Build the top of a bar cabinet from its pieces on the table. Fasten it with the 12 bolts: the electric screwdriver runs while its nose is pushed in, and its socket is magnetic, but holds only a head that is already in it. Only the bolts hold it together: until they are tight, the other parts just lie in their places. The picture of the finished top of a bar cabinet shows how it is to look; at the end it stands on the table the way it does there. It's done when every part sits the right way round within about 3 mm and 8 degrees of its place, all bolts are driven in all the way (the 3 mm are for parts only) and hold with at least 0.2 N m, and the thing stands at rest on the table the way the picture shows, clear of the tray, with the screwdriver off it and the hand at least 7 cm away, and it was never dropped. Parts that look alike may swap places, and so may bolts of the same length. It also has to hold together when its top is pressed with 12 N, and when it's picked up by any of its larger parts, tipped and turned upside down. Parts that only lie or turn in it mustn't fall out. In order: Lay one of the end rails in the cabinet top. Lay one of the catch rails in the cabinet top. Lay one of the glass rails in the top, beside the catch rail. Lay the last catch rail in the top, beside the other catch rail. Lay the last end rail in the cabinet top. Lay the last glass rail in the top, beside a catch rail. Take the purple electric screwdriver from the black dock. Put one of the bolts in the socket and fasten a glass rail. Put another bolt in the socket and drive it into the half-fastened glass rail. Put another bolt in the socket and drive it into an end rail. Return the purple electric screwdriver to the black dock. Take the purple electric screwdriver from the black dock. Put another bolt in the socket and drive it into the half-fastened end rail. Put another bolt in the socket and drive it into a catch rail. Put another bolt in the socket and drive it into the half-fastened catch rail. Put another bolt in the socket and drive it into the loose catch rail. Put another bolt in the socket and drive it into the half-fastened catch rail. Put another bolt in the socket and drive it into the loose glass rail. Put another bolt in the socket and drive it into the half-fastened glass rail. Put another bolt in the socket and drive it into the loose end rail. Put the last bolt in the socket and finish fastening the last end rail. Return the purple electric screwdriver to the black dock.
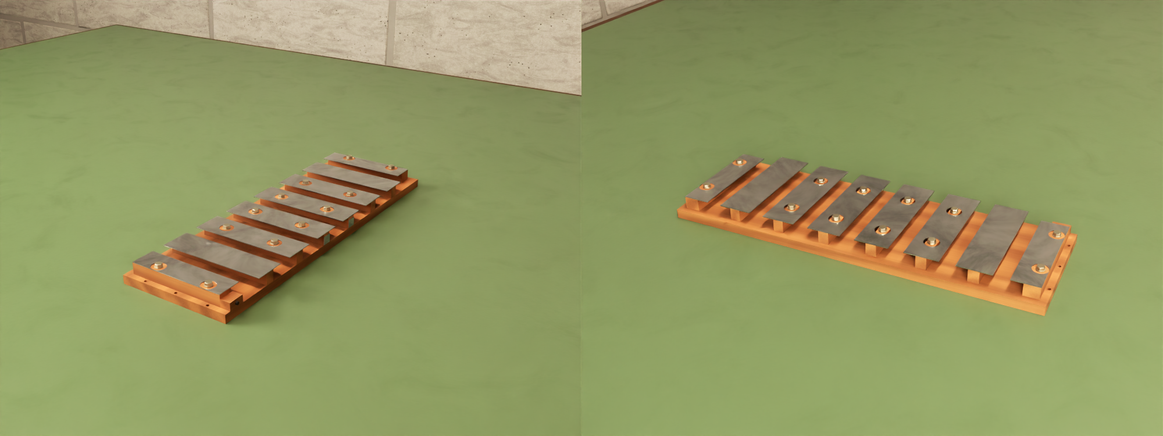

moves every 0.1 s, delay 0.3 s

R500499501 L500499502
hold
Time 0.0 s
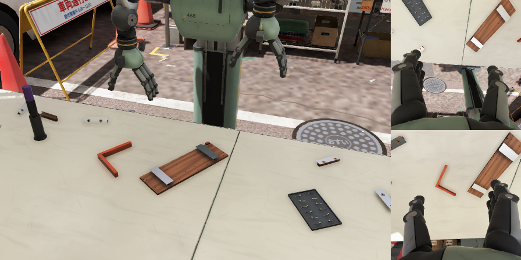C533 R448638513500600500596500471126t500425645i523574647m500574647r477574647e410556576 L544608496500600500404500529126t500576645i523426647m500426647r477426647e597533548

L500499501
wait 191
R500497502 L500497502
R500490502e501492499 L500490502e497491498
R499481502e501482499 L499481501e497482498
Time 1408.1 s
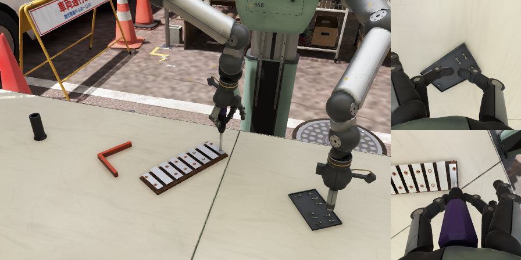C533 R522667513493599513576496565021t500481643i523577645m500519645r477578645e473566542 L597690440506600498461500408006t500512629i523398629m500489631r477399631e627580497

hold
hold
hold
hold
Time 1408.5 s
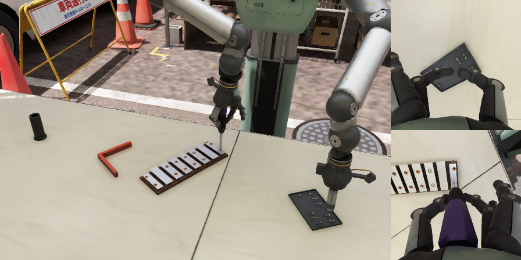C533 R522667513493599513576496565021t500481643i523577645m500519645r477578645e473566542 L597690440506600498461500408006t500512629i523398629m500489631r477399631e627580497

hold
hold
hold
hold
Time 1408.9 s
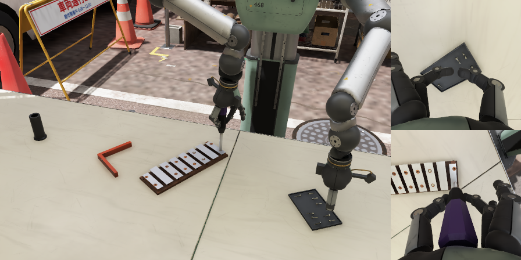C533 R522667513493599513575496566022t500481643i523577645m500520645r477578645e473566541 L597690440506600498461500408006t500512629i523398629m500489631r477399631e627580497

hold
hold
hold
R498505502
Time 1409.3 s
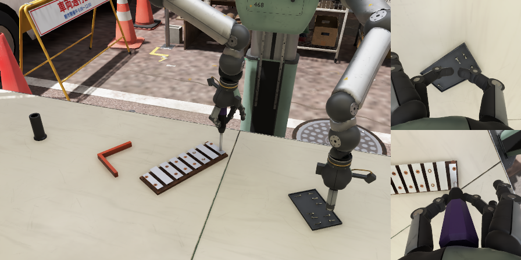C533 R522667513493599513575496566022t500481643i523577645m500520645r477578645e473566542 L597690440506600498461500408006t500512629i523398629m500489631r477399631e627580497

hold
R499504502
hold
hold
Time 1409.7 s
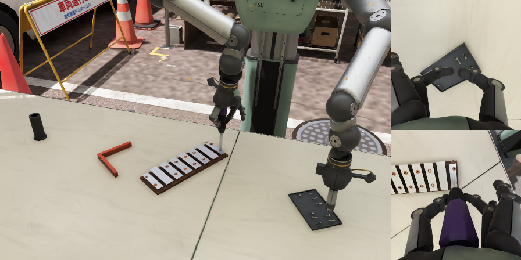C533 R522667513493599513576496565021t500481643i523577645m500520645r477578645e473566542 L597690440506600498461500408006t500512629i523398629m500489631r477399631e627580497

hold
hold
hold
hold
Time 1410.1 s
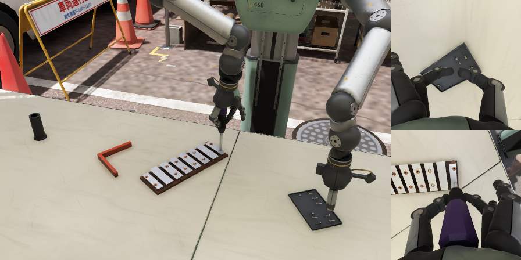C533 R522667512493599513576496565022t500481643i523577645m500520645r477578645e473566542 L597690440506600498461500408006t500512629i523398629m500489631r477399631e627580497

hold
hold
hold
hold
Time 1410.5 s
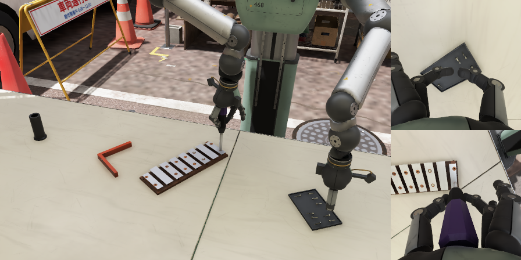C533 R522667513493599513576496565022t500481643i523577645m500520645r477578645e473566542 L597690440506600498461500408006t500512629i523398629m500489631r477399631e627580497

hold
hold
hold
hold
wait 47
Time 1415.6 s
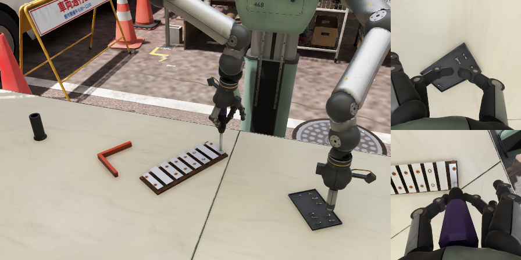C533 R522667513493599513576496565022t500481643i523577645m500520645r477578645e473566541 L597690440506600498461500408006t500512629i523398629m500489631r477399631e627580497

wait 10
R498504502500500499500
R494502498503500496500
R488500494507500491500e494496504
R484501491509500487500e496491503
R483504489510500485500e499496501 Le497503500
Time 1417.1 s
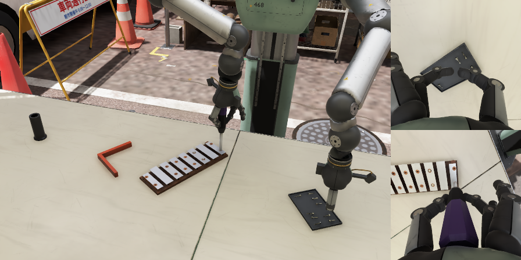C533 R521667512496599515575493565022t500481643i523577645m500520645r477578645e471566542 L597690440506600498461500408006t500512629i523398629m500489631r477399631e627580497

R482507490510500486500
R482507490510500487500
R488504493507500490500
R494501497504500494500
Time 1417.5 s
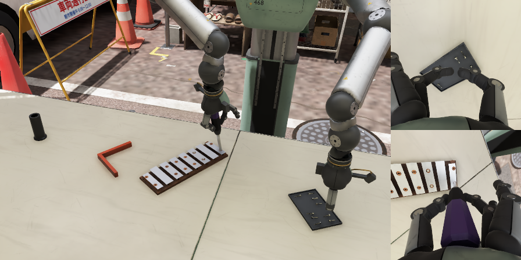C533 R515668507516594530571468562022t500481643i523577645m500520645r477578645e470565543 L597690440506600498461501408006t500512629i523398629m500489631r477399631e627580497

R498497501
R500493501
R502487497498500502500
R504481493497500504500
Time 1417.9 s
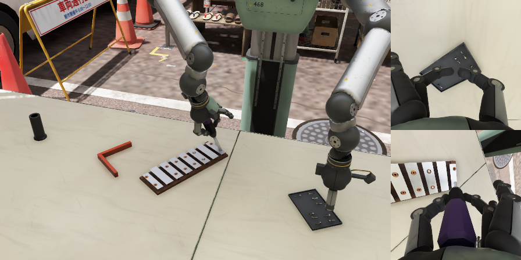C533 R512668505525589537567456559022t500480644i523577645m500519646r477578645e472567542 L597690440506600498461501408006t500512629i523398629m500489631r477399631e627580497

R505474487495500507500
R507470481493500510500e520471492
R509466475491500512500
R510464473491500514500
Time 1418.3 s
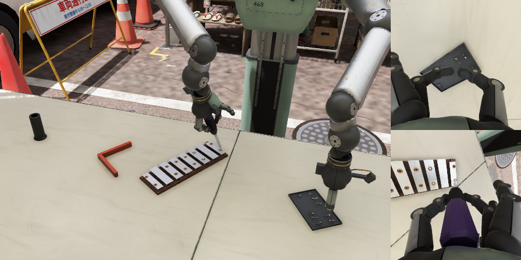C533 R513661501520592533570463561022t500480644i523577645m500519646r477578645e474562541 L597690440506600498461500408006t500512629i523398629m500489631r477399631e627580497

R510466475491500513500e533475491
R508471478492500512500e532476494
R505479484494500509500e528481496
R504485490496500505500
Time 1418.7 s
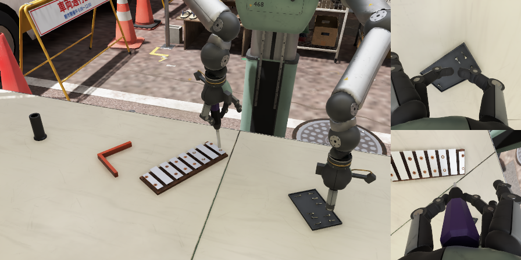C533 R516648491504598522574483565022t500480644i523577645m500519646r477578645e482551539 L597690440506600498461500408006t500512629i523398629m500489631r477399631e627580497

R502492496497500503500
R500496500
hold
hold
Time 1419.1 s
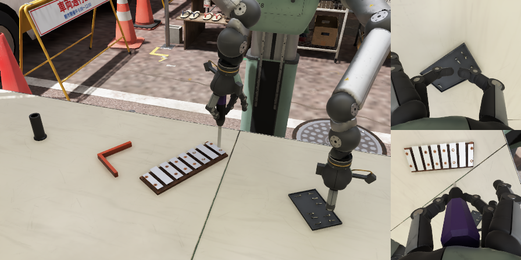C533 R519640484492599513576497565022t500480644i523577645m500519646r477578645e493542538 L597690440506600498461500408006t500512629i523398629m500489631r477399631e627580497

hold
hold
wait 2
Re505499498 L500498502
R500494501 L500494502
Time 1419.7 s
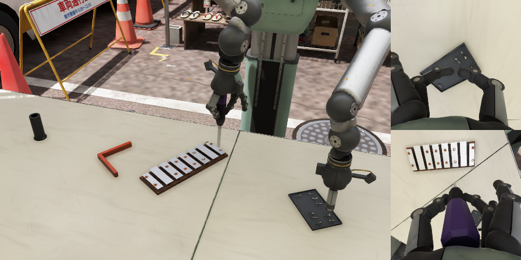C533 R519640484492599513576498565022t500480644i523577645m500519646r477578645e492542538 L597690440506600498461500408006t500512629i523398629m500489631r477399631e627580497

R500486502e504490498 L500487502e494491501
R500479502e503482498 L501479502e494483501
R499474502e503476498 L500474502e493478501
R499471503e503474498 L500471503e494475501
R500468502e503472497 L500468502e494473501
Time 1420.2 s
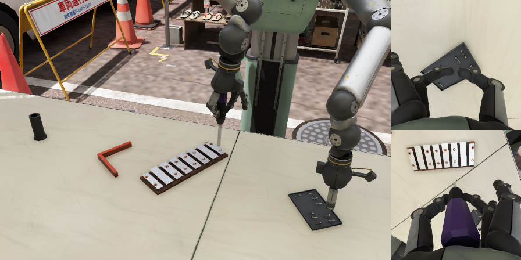C533 R519636483492599513576498565022t500480644i523577645m500519646r477578645e493536538 L597686440506600498461501408006t500512629i523398629m500489631r477399631e628575497

R500467501e503470496 L501468501e493473501
R500470501e502472495 L500470502e492475502
R500473502e501475494 L500474502e493478502
R500479502e501480494 L500479502e493485502
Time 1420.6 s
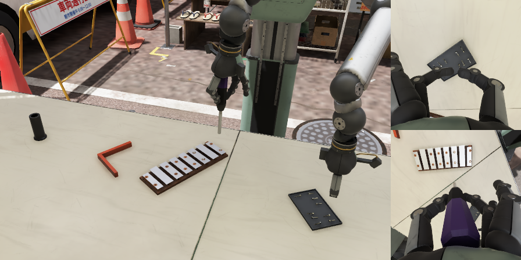C533 R519624483492599512576498565022t500480644i523577645m500519646r477578645e493524539 L597673440506600498461501408006t500512629i523398629m500489631r477399631e628561497

R500486501e501486493 L500486502e493491502
L500494502
hold
R499499502
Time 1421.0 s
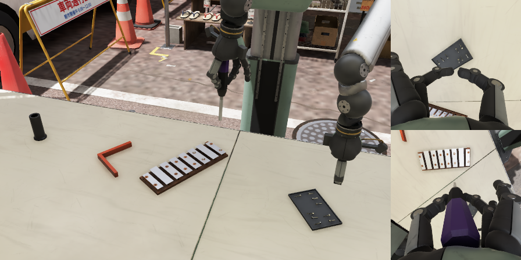C533 R519614484492599512576498565022t500480644i523577645m500519646r477578645e493516539 L597664440506600498461501408006t500512629i523398629m500489631r477399631e628554497

hold
hold
hold
hold
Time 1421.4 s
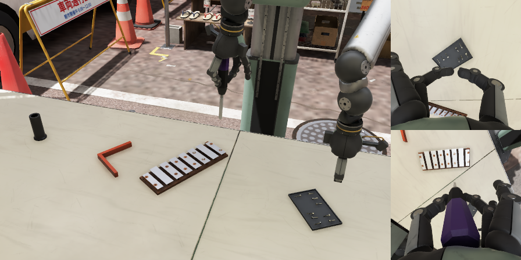C533 R519613483492599513576497565022t500480644i523577645m500519646r477578645e493514538 L597663440506600498461501408006t500512629i523398629m500489631r477399631e628552497

hold
hold
R500498502 B500499500
B500493500
B500485500
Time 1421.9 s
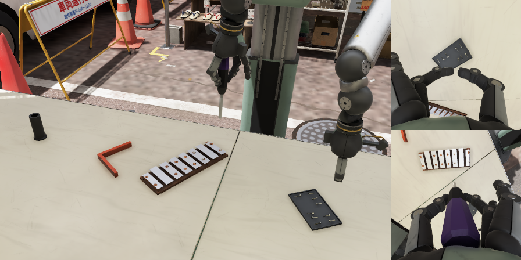C533 R519613483492599513576498565022t500480644i523577645m500519646r477578645e493514538 L597663440506600498461500408006t500512629i523398629m500489631r477399631e628552497

B500477500
R495498503500500499500 B500469500
B500462500
B499455500
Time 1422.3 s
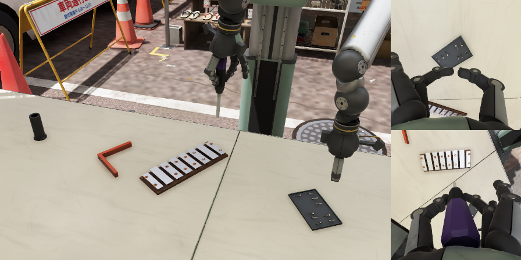C533 R514613485492599513576498565022t500480644i523577645m500519646r477578645e487514540 L592663441505600498461500408006t500512629i523398629m500489631r477399631e622552498

B499449499
L501498503 B499444499
B500439500
R499499502 B500435500
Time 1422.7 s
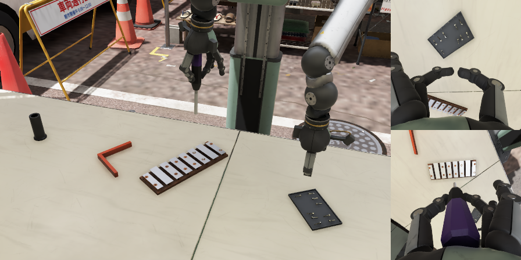C533 R497613490493599513576497565022t500480644i523577645m500519646r477578645e474514544 L575663446506600498461501408006t500512629i523398629m500489631r477399631e609552502

B499434499
B499431499
B500431500
B500430500
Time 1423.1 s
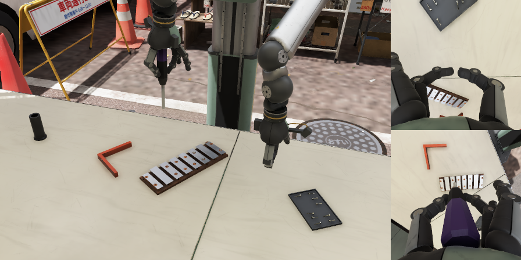C533 R467613499493599513576497565022t500480644i523577645m500519646r477578645e442514554 L545663455506600498460501408006t500512629i523398629m500489631r477399631e576552512

B499432500
B499433500
B499437499
B499439499
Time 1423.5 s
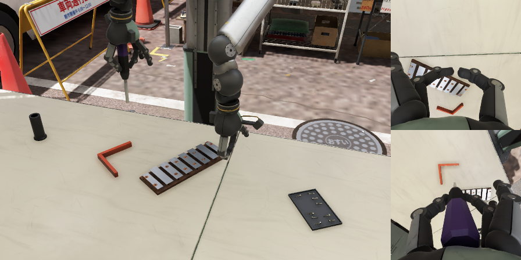C533 R438613508493599513576497565022t500480644i523577645m500519646r477578645e413514563 L516663464506600498460500408006t500512629i523398629m500489631r477399631e547552521

B500445500
B500449500
B500456500
B500463500
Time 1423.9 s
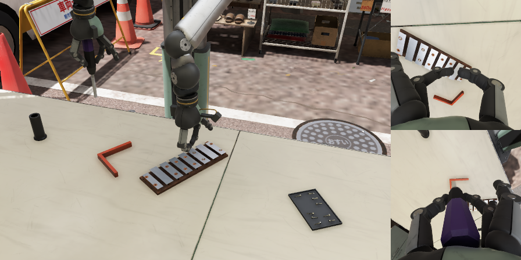C533 R412613516493599513576497565022t500480644i523577645m500519646r477578645e387514571 L490662472506600498460500408006t500512629i523398629m500489631r477399631e522552529

B500471500
B499478500
B499486500
hold
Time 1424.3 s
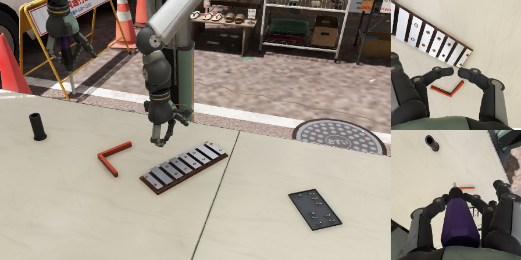C533 R395613521493599513576497565022t500480644i523577645m500519646r477578645e371514576 L473663477506600498460501408006t500512629i523398629m500489631r477399631e505552534

hold
hold
hold
hold
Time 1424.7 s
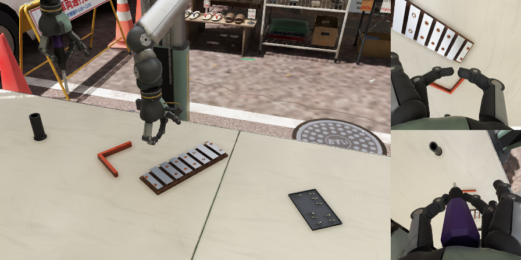C533 R392613522493599513576497565022t500480644i523577645m500519646r477578645e368514577 L470662478506600498460500408006t500512629i523398629m500489631r477399631e502552535

hold
hold
hold
hold
